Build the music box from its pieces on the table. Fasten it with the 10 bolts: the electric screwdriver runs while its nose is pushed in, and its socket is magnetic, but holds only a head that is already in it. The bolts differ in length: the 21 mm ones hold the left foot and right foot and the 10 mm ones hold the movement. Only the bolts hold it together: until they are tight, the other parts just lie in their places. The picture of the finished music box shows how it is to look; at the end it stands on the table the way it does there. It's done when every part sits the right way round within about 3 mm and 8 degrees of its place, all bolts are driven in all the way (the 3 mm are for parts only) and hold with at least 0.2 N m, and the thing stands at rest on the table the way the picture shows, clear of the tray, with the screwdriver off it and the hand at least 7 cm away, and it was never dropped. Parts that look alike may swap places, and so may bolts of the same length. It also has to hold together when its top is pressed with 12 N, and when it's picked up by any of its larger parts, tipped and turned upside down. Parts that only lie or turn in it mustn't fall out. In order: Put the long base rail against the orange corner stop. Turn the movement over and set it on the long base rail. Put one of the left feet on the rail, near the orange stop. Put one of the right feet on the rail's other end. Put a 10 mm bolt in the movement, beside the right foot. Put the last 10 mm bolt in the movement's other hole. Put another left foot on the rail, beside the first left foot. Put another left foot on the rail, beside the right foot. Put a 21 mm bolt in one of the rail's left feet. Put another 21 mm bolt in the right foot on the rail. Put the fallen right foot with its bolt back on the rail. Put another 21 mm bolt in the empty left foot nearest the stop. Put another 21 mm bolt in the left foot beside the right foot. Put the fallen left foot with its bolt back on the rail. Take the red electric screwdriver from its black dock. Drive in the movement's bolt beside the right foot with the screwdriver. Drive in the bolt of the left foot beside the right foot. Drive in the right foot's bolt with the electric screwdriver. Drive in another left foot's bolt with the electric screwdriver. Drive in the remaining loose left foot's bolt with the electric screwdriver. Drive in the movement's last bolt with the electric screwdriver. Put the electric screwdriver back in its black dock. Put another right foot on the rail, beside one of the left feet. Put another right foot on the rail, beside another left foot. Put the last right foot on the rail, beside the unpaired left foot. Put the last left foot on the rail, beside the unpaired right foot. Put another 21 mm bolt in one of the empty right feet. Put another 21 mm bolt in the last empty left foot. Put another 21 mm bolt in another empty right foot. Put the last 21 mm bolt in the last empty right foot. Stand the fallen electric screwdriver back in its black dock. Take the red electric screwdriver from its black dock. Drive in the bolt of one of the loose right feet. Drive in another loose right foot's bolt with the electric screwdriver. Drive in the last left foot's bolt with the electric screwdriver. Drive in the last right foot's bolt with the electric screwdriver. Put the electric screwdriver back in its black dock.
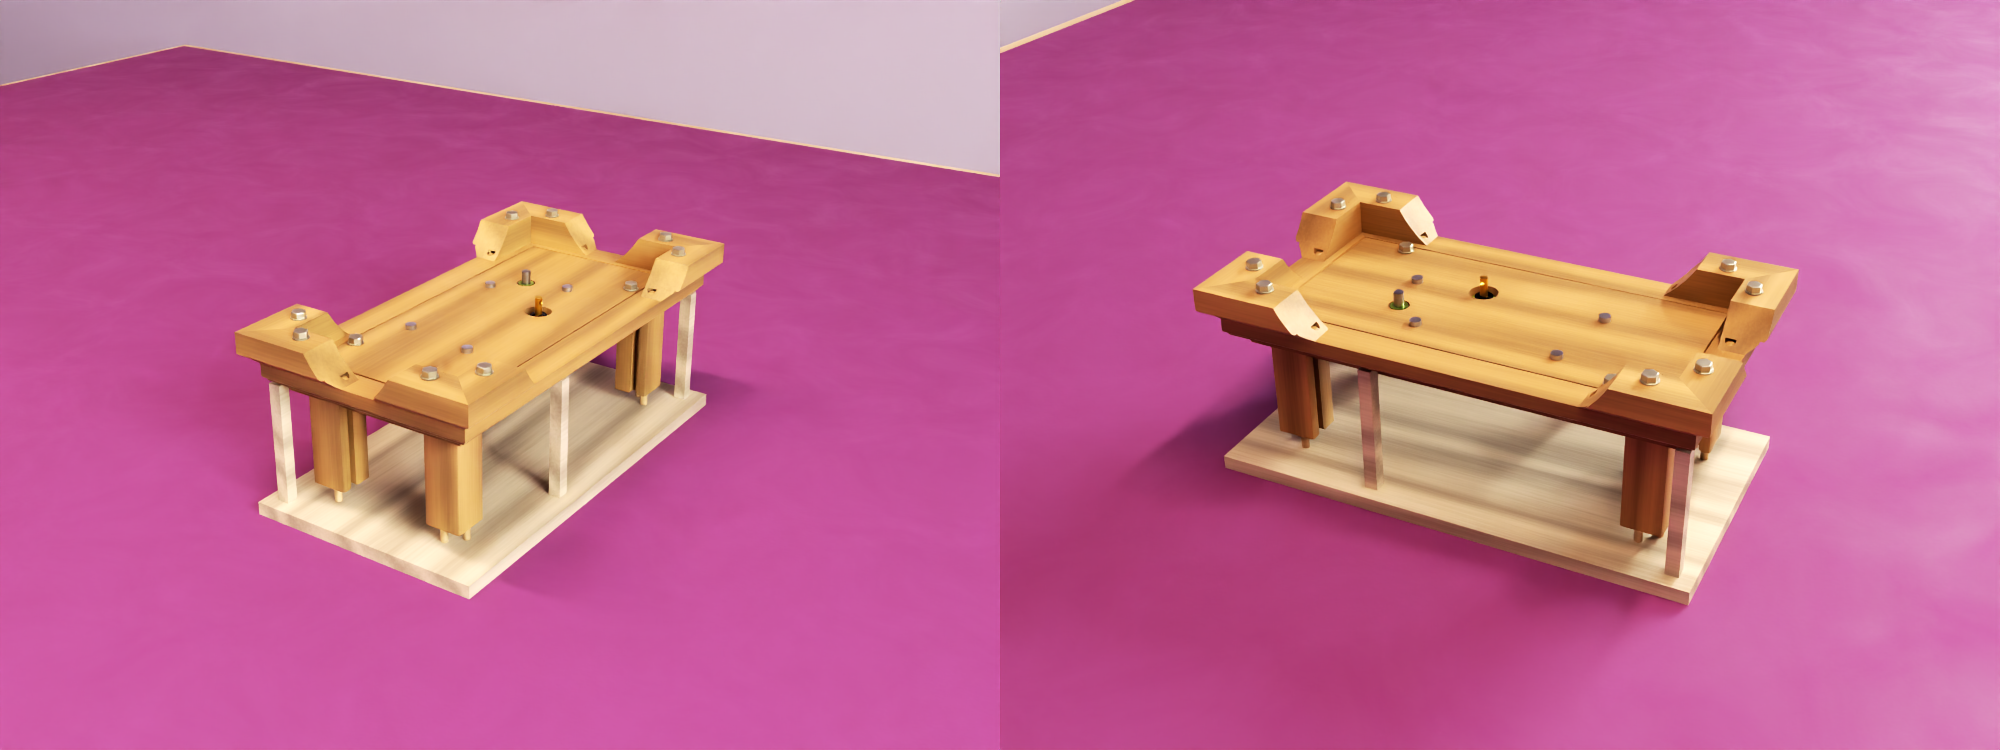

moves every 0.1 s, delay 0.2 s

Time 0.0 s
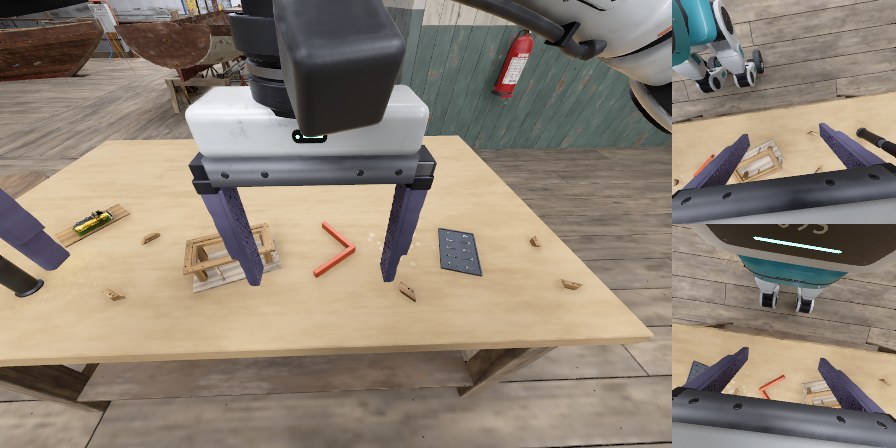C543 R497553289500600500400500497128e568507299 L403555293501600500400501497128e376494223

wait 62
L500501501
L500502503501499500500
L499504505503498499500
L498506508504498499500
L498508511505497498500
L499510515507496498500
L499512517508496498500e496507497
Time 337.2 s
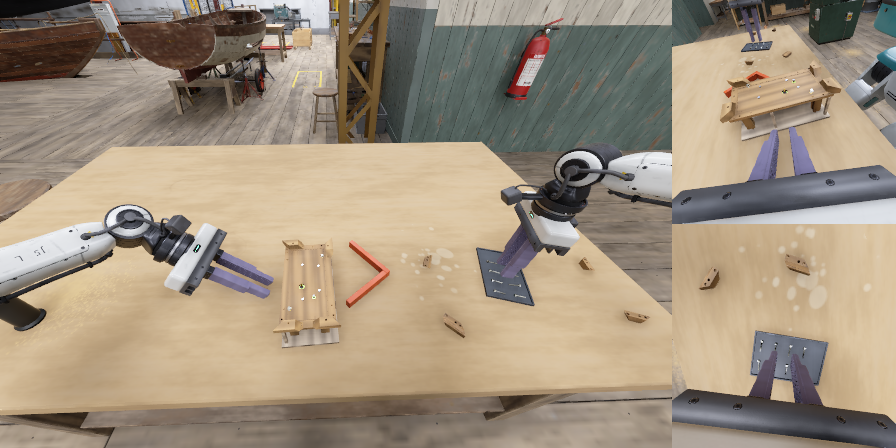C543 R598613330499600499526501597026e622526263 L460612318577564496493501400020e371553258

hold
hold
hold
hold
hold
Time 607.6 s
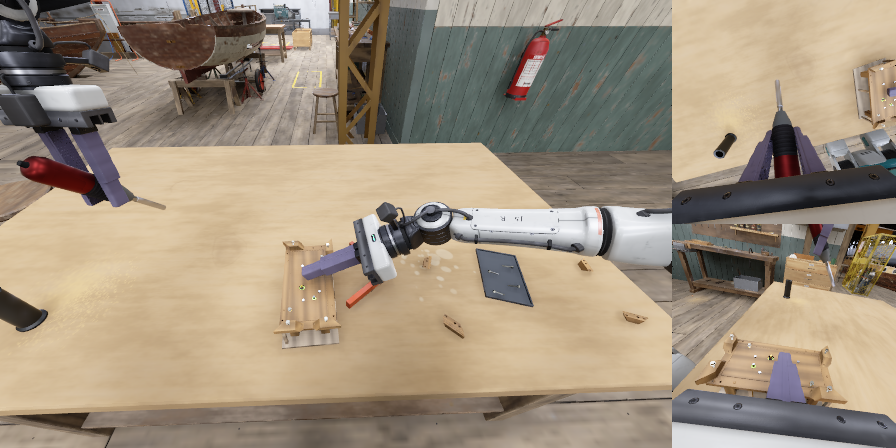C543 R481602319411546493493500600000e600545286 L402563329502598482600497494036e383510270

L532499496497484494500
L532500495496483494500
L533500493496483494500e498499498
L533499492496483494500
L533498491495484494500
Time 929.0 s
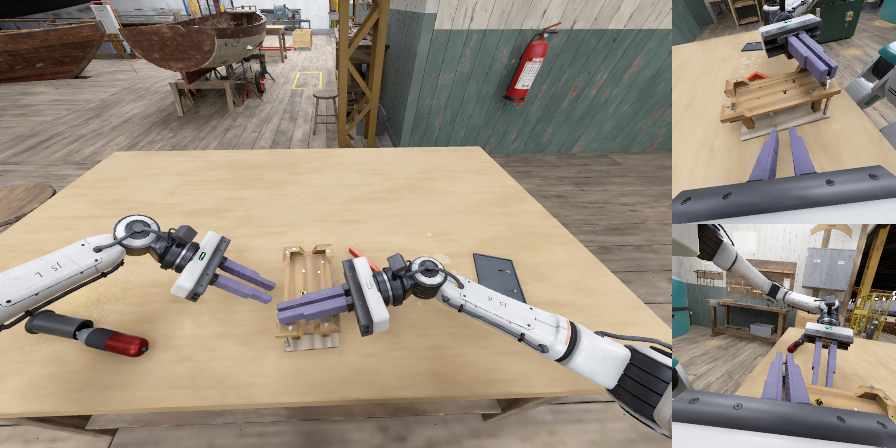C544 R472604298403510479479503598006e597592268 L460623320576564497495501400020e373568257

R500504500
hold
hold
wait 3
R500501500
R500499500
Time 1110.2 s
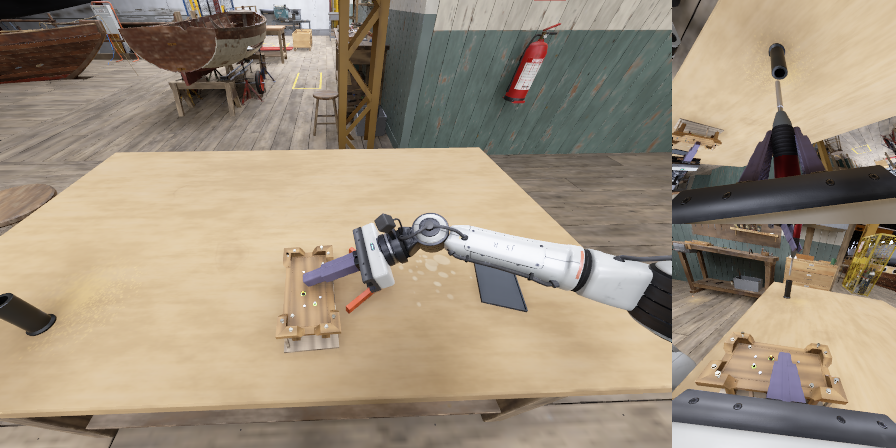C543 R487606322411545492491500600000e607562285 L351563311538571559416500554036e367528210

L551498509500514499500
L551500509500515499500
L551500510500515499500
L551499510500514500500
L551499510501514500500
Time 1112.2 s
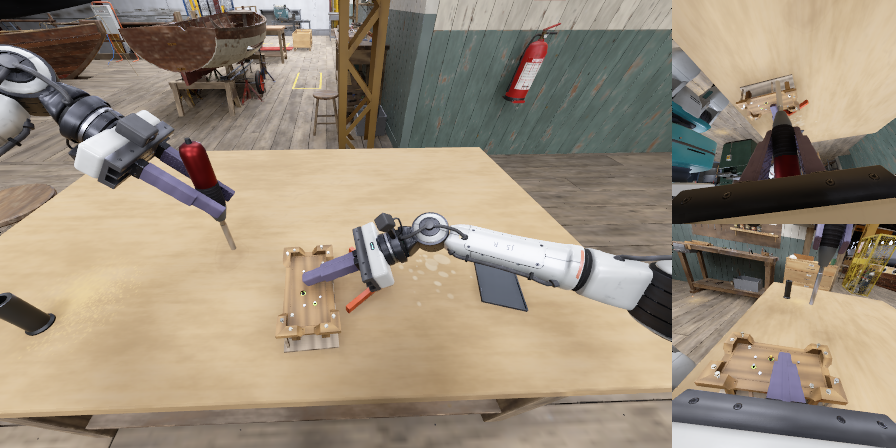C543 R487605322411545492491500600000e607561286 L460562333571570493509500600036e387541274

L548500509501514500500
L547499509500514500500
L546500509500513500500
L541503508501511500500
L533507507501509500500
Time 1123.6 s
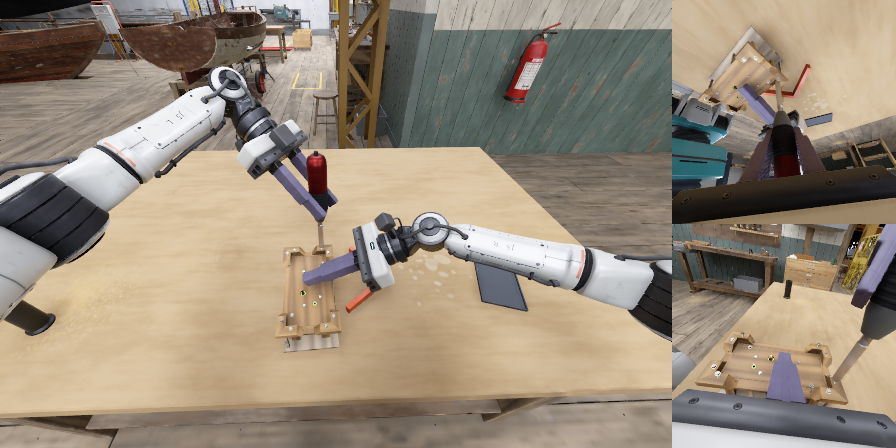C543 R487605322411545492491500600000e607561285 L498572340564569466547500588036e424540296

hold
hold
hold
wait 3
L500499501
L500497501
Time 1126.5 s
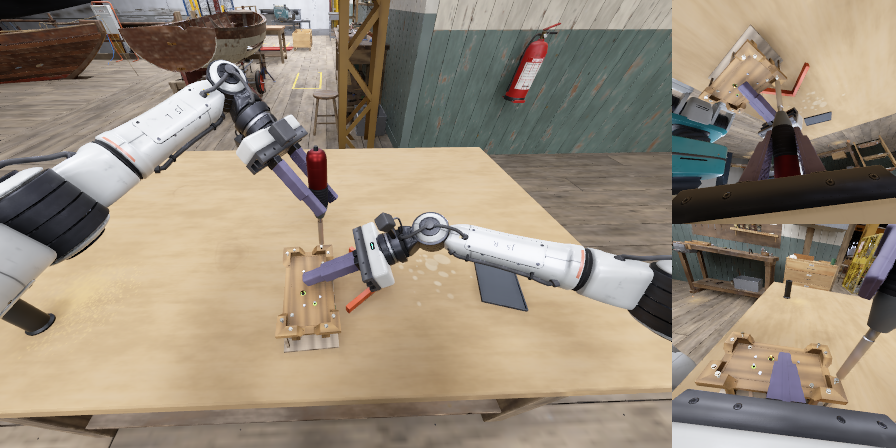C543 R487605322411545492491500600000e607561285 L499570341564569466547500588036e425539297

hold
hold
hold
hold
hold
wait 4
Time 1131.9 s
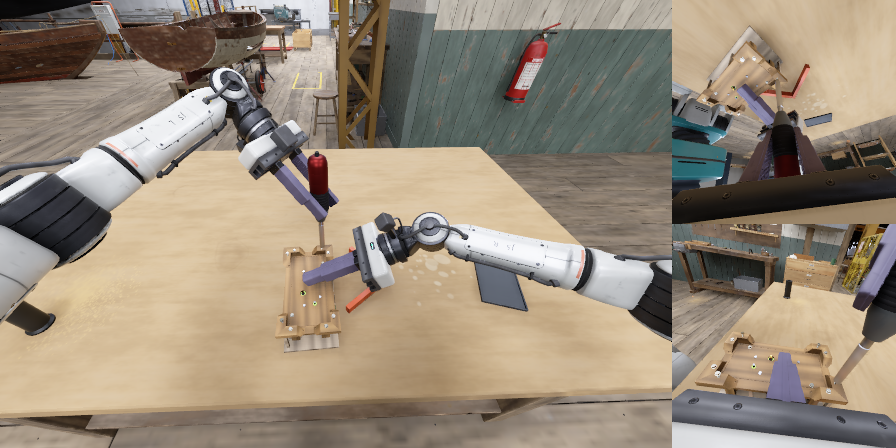C543 R487605322411545492491500600000e607561285 L499573340564569466547500588036e424541296

hold
hold
hold
L500500500
L500498500
L500497500
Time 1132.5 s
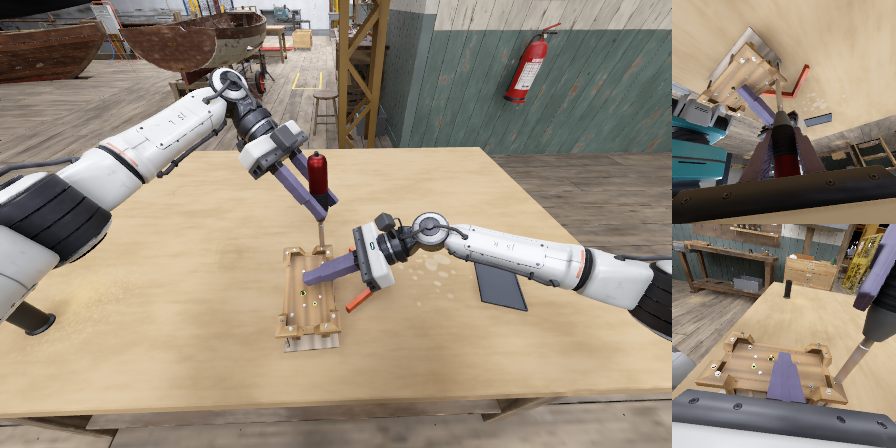C543 R487605322411545492491500600000e607561286 L499573341564569466547500588036e424541297

hold
L500499500
L500501500
L500502500
hold
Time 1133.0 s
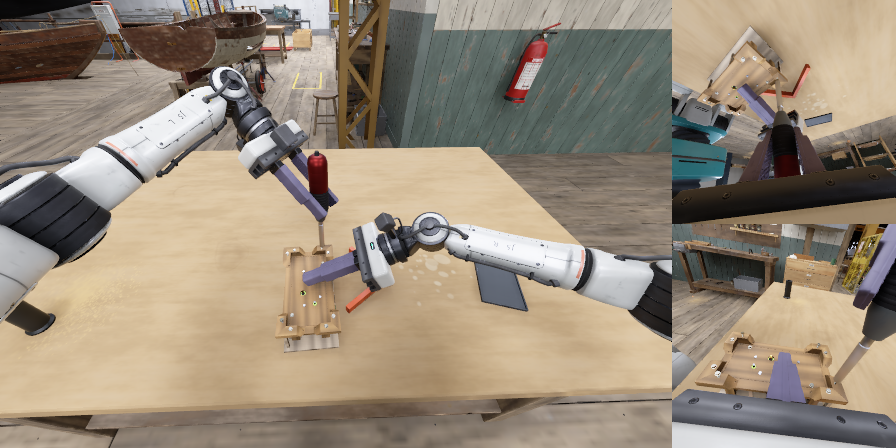C543 R487605322411545492491500600000e607561285 L499573340564569466547500588036e424540296

hold
hold
hold
hold
hold
L500500501
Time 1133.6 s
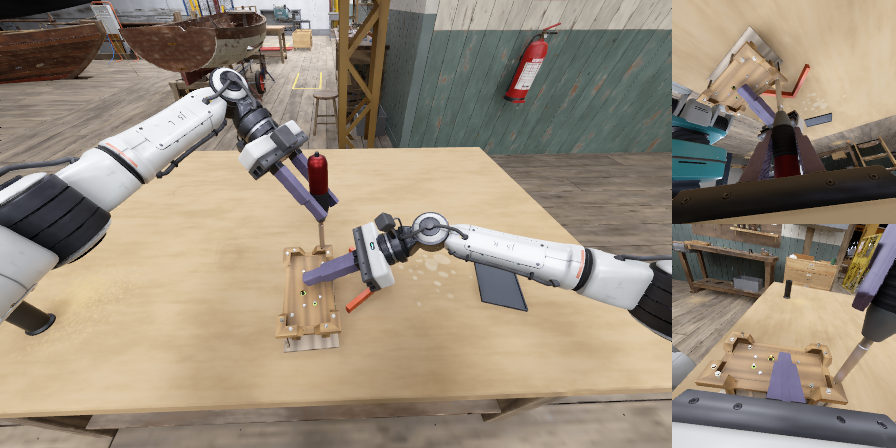C543 R487605322411545492491500600000e607561286 L499573340564569466547500588036e424541296

L500498501
L500497500
L499497500
L499499500
L500502500
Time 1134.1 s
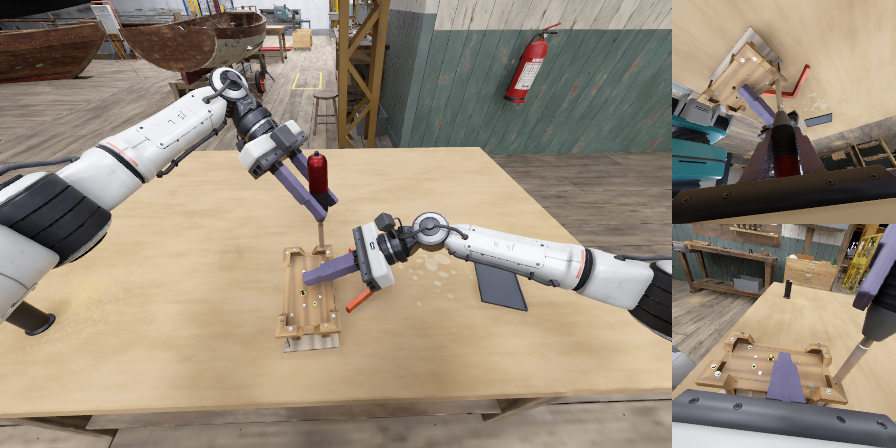C543 R487605322411545492491500600000e607561285 L499572340564569466547500588036e424540296

hold
hold
L499501501
hold
L500501500
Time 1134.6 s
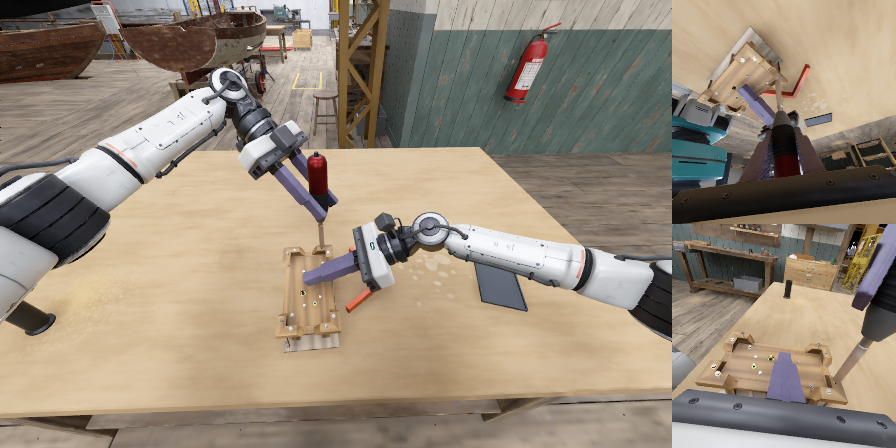C543 R487605322411545492491500600000e607561286 L499573340564569466547500588036e424541296

hold
hold
L500499500
L500497500
hold
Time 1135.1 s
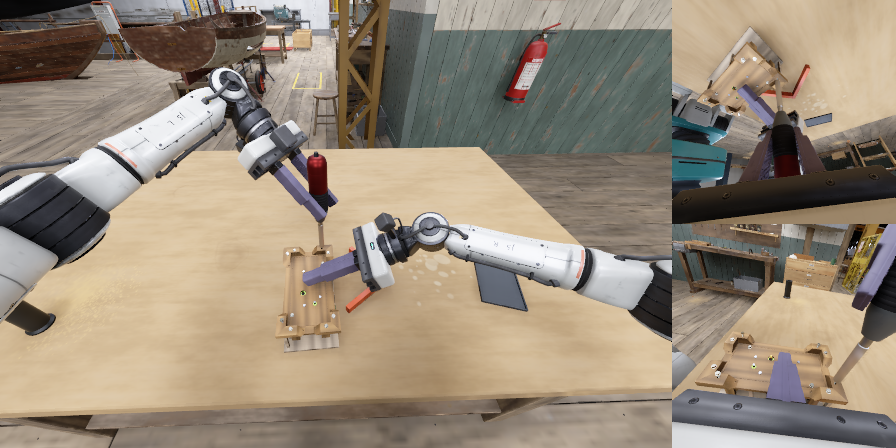C543 R487605322411545492491500600000e607561286 L499573340564569466547499588036e424541296

hold
L500500500
L500502500
hold
hold
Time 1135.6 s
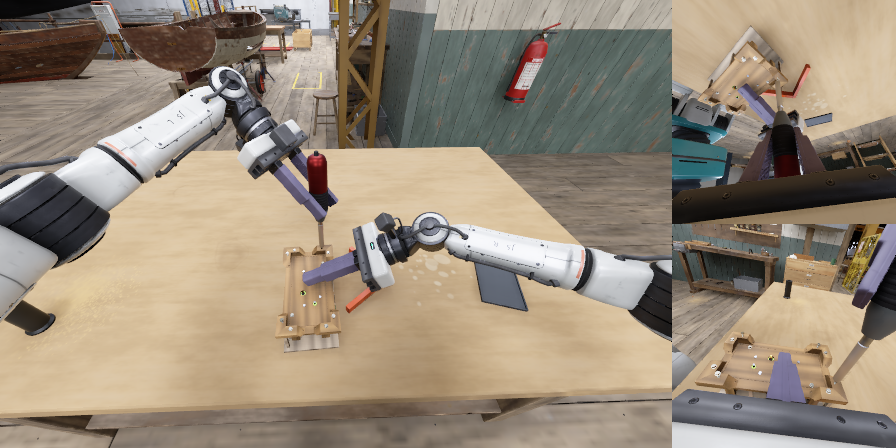C543 R487605322411545492491500600000e607561285 L499573340564569466547500588036e424541296

L500501501
hold
hold
L500501500
L500500500
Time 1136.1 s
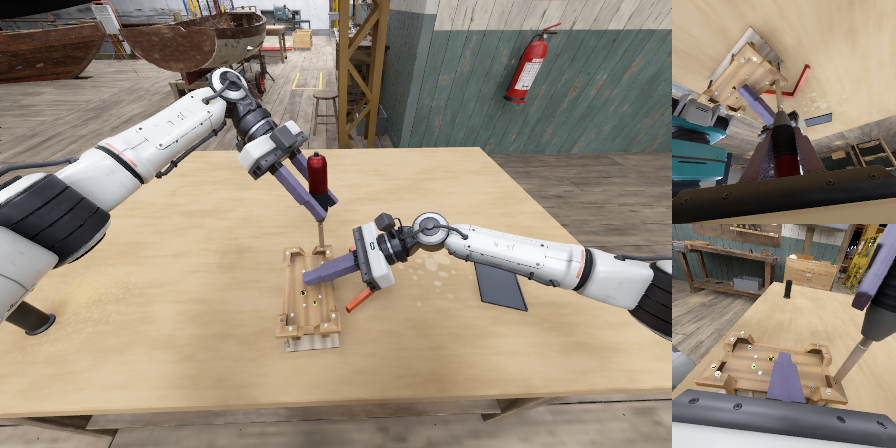C543 R487605322411545492491500600000e607561286 L499573340564569466547500588036e424541296

L500498501
L500497501
L500496501
L500498502
L500501502
L501503501
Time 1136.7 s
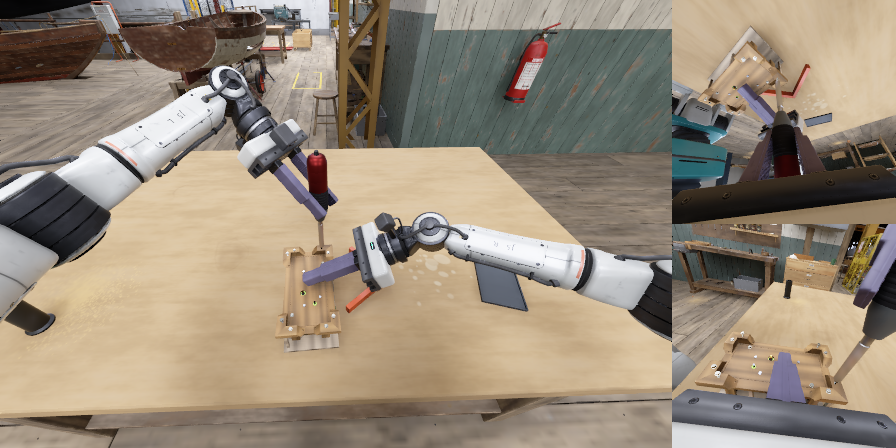C543 R487605322411545492491500600000e607561285 L499572341564569466547500588036e425540297

hold
L500501500
hold
L499501500500500500500
hold
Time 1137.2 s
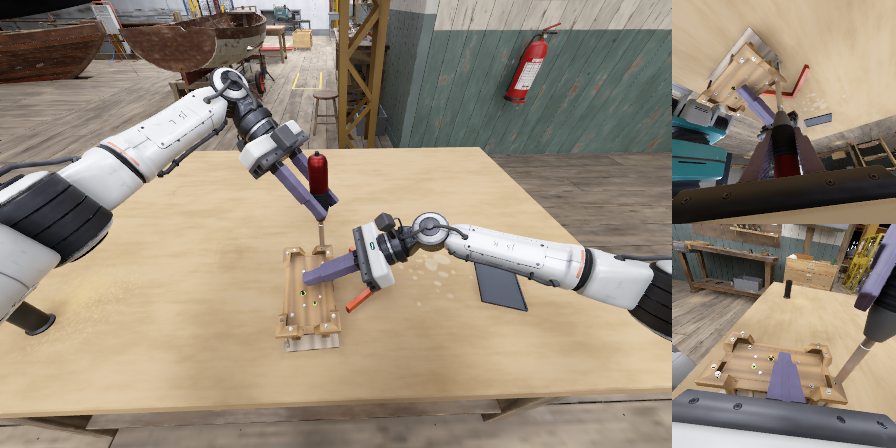C543 R487605322411545492491500600000e607561286 L499573341564569466547500588036e425540297

hold
hold
hold
L500500501
L500498500
L500497499
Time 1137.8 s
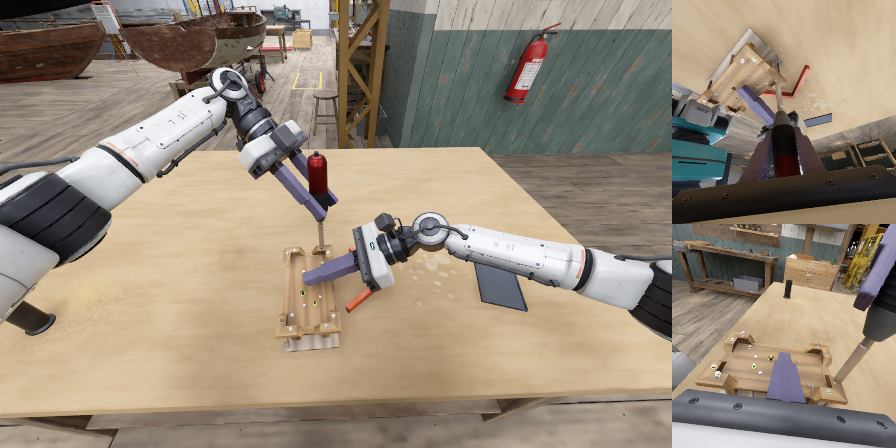C543 R487605322411545492491500600000e607561286 L498573341564569466547500588036e425540297

hold
L499499499
L499501500
L500502500
hold
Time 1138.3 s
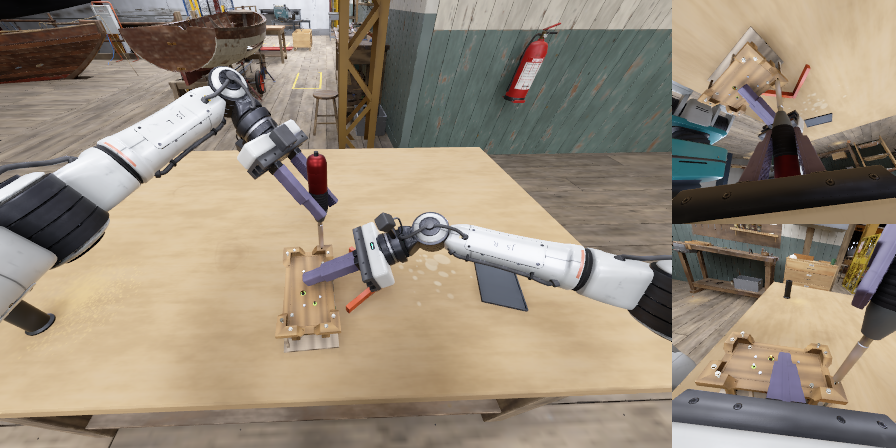C543 R487605322411545492491500600000e607561285 L498573340564569466547500588036e424541296

hold
hold
hold
hold
hold
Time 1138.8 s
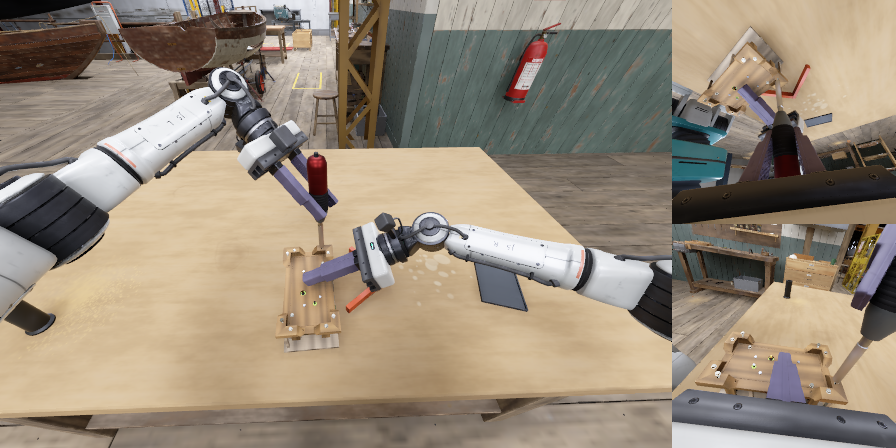C543 R487605322411545492491500600000e607561286 L498573340564569466548499588036e424541296

hold
L499500501
L499498501
L500496500
L501494501
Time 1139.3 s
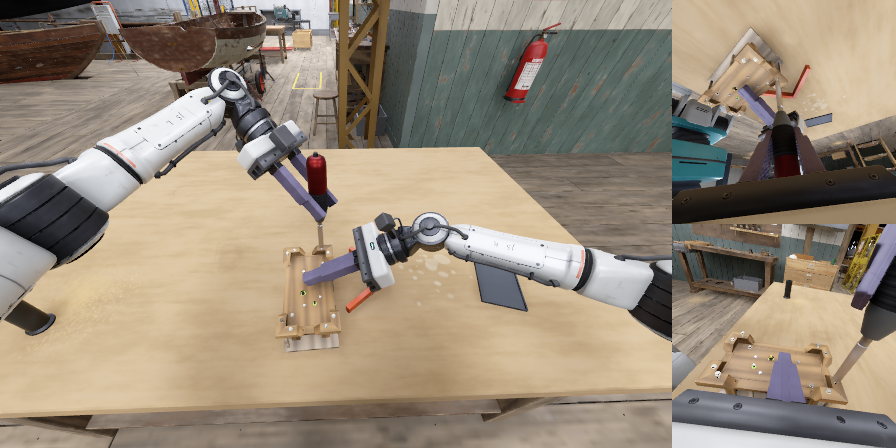C543 R487605322411545492491500600000e607561286 L498573340564569466547500588036e424541296

L502492501
L502493501
L501495501
L500497501
hold
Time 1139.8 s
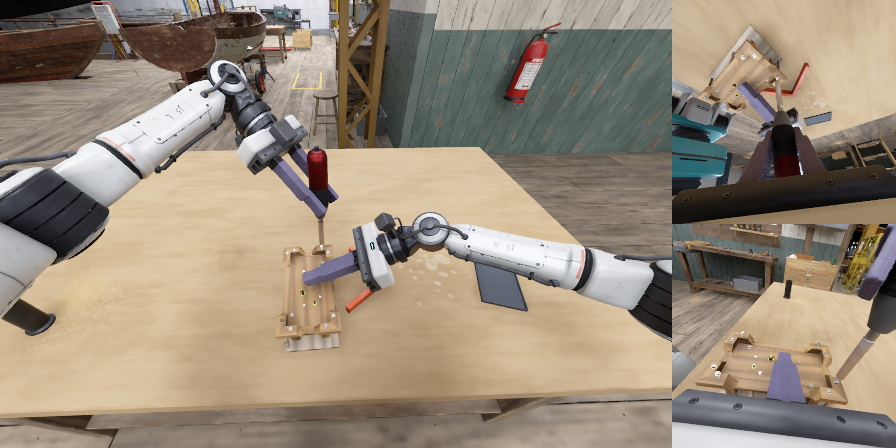C543 R487605322411545492491500600000e607561285 L499570341564569466547500588036e425539297

hold
hold
hold
hold
hold
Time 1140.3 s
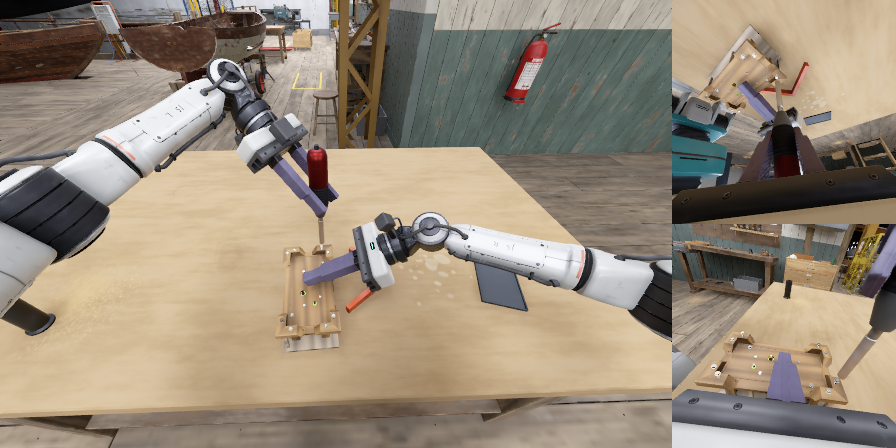C543 R487605322411545492491500600000e607561285 L499570341564569466547500588036e425539297

hold
hold
hold
hold
hold
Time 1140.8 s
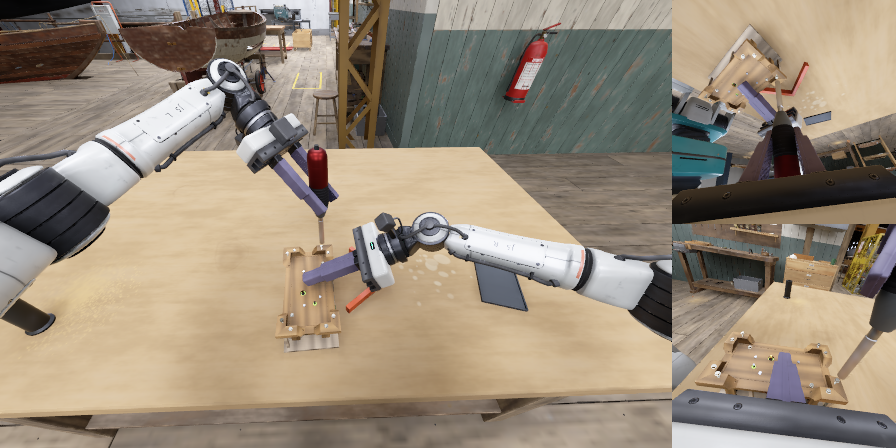C543 R487605322411545492491500600000e607561285 L499570341564569466547500588036e425539297

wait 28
L500501501
L500502501
L499502501
L499501501
L499501500
L500502500
L500502500
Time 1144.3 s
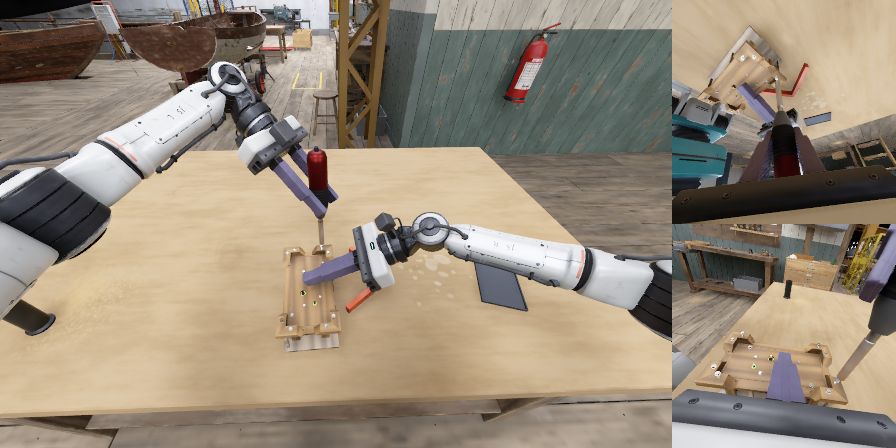C543 R487605322411545492491500600000e607561285 L499571341564569466548500588036e425539297

L500502500
hold
L499501501
L499501501
L500502500
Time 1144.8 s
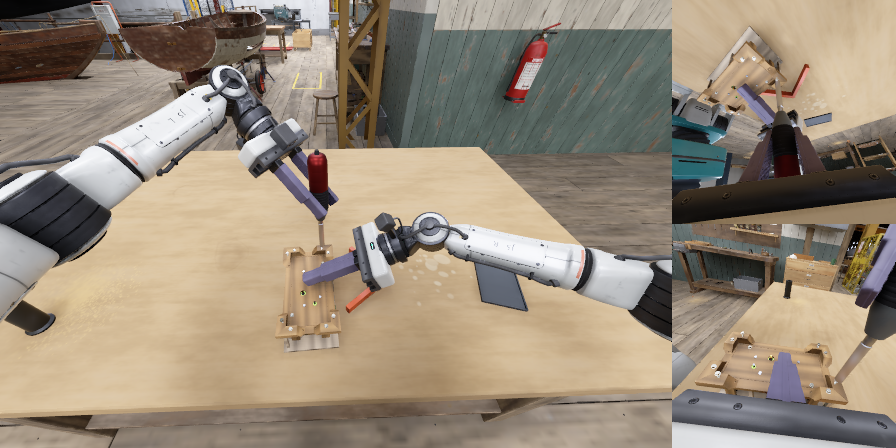C543 R487605322411545492491500600000e607561285 L499572341564569466547500588036e425540297

hold
L500501501
hold
hold
hold
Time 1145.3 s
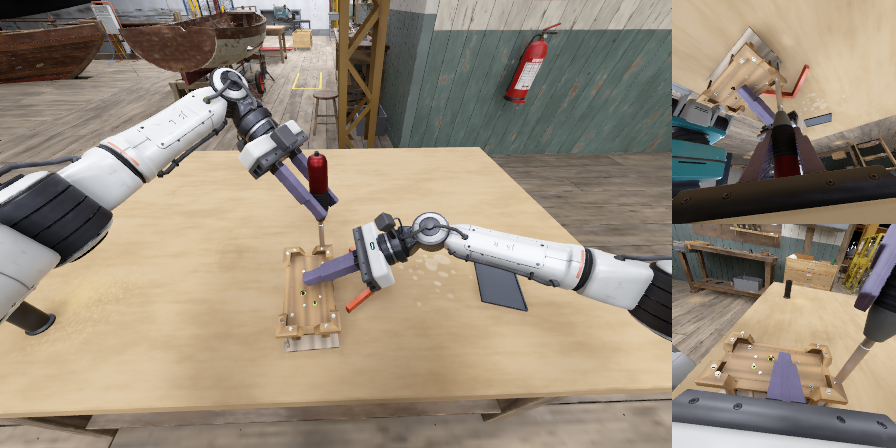C543 R487605322411545492491500600000e607561286 L499573341564569466548500588036e425540297

hold
hold
L500500500
L500498501
L499497501
hold
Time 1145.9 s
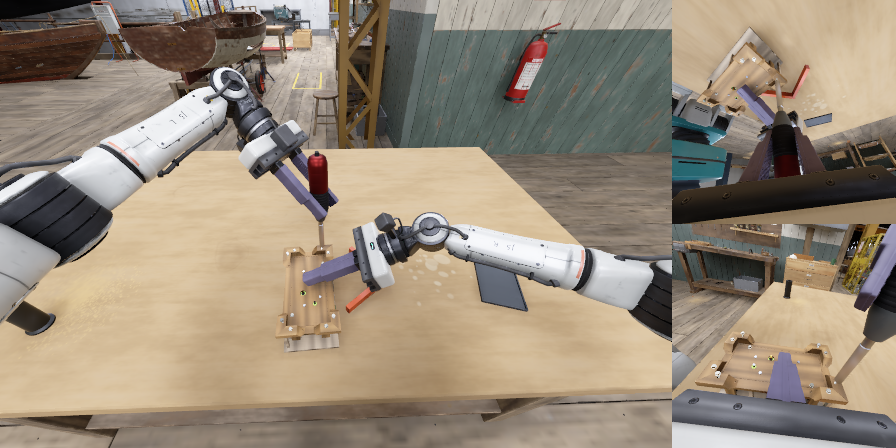C543 R487605322411545492491500600000e607561286 L499573341564569466547500588036e425540297

hold
L500500500
L500502500
hold
L499501501
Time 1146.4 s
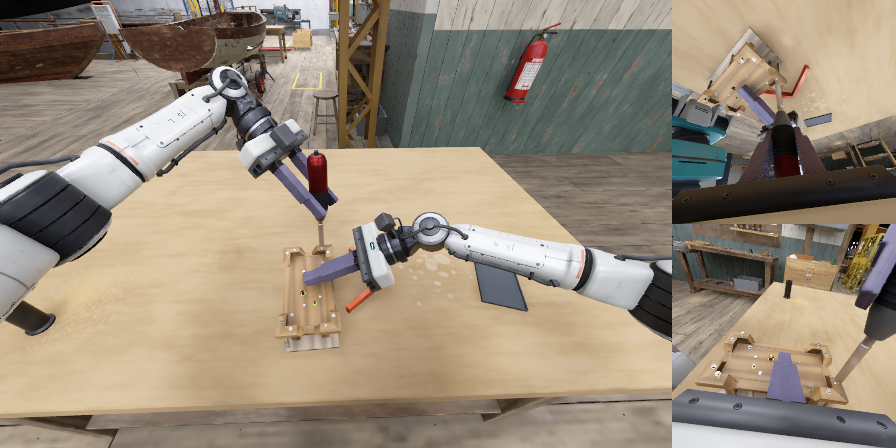C543 R487605322411545492491500600000e607561285 L499573341564569466547500588036e425540296

hold
hold
hold
hold
L500500500
L501498500
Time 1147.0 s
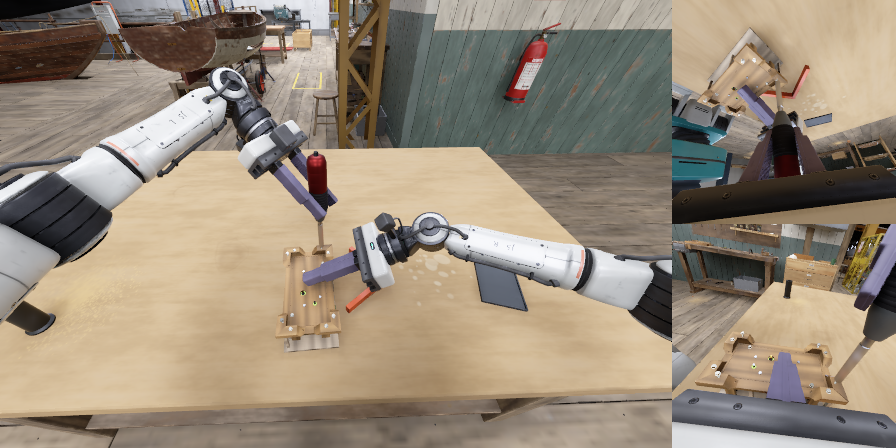C543 R487605322411545492491500600000e607561286 L498573341564569466548500588036e425540297

L501497500
hold
L501498500
L500501500
L500502500
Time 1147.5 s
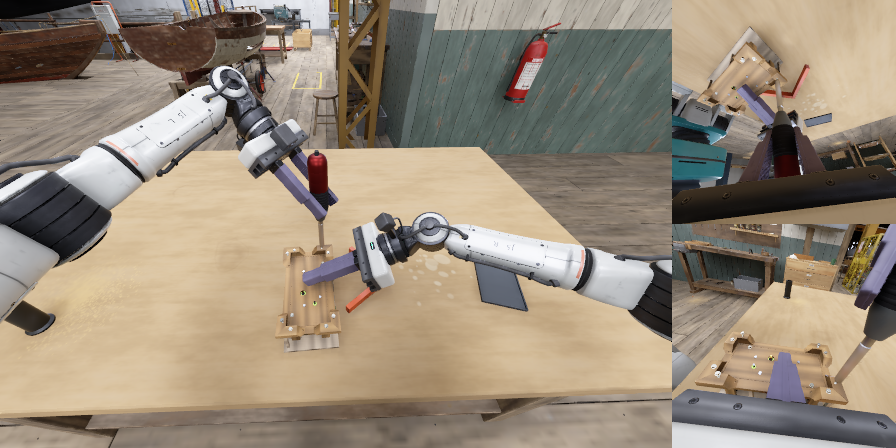C543 R487605322411545492491500600000e607561285 L499572341564569466547500588036e425540297

hold
L500501501
hold
hold
hold
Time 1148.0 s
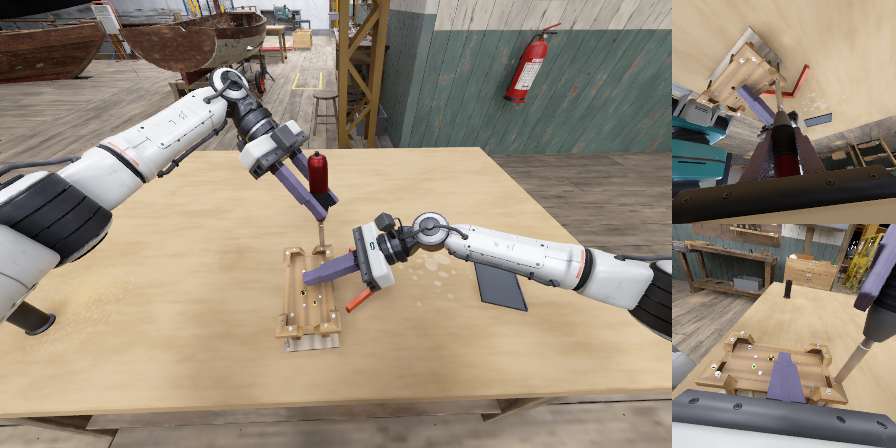C543 R487605322411545492491500600000e607561286 L499573341564569466548500588036e425540297

hold
L500499500
L500497500
L499496501
L499497501
L499500500
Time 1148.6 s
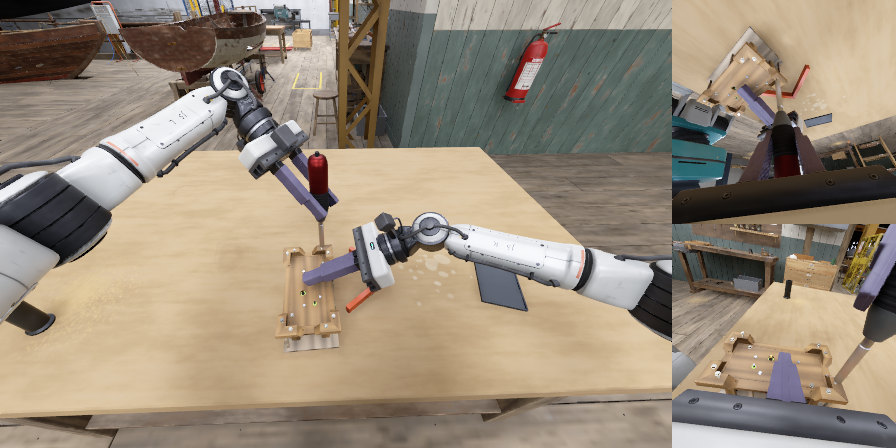C543 R487605322411545492491500600000e607561285 L499572341564569466547500588036e425540297

L500503500
hold
hold
hold
hold
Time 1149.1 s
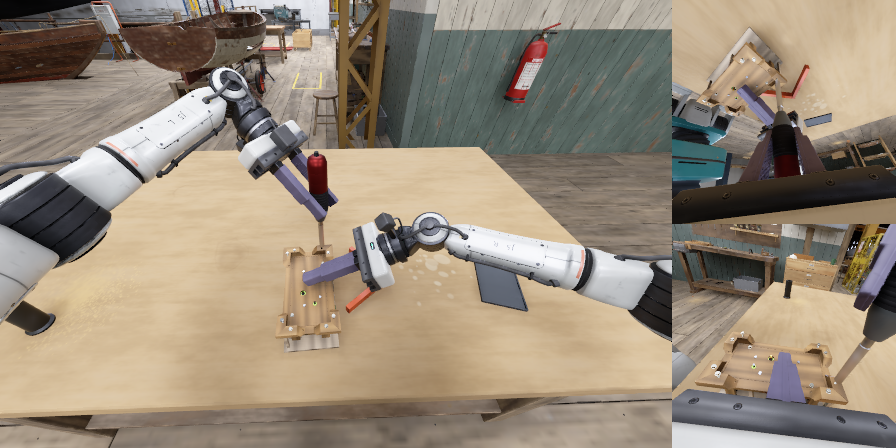C543 R487605322411545492491500600000e607561285 L499573341564569466547500588036e425540296

hold
hold
hold
L500498500
L500497500
L501497500
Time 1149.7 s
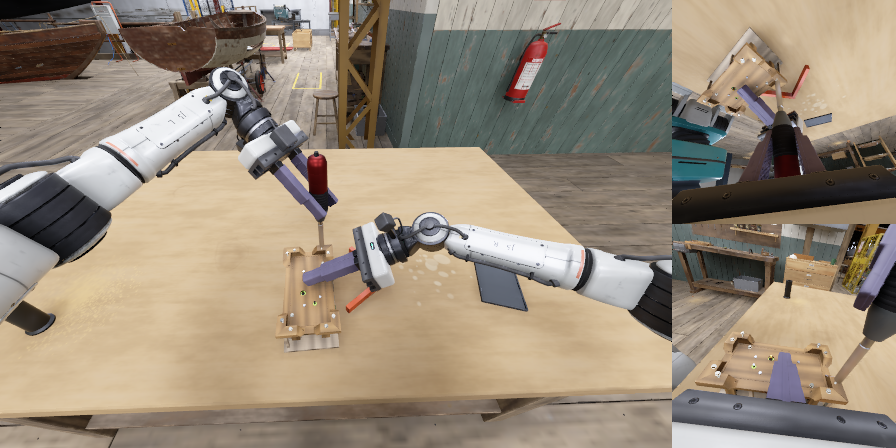C543 R487605322411545492491500600000e607561286 L499573341564569466547500588036e425540297

hold
L501501500
L501503500
hold
hold
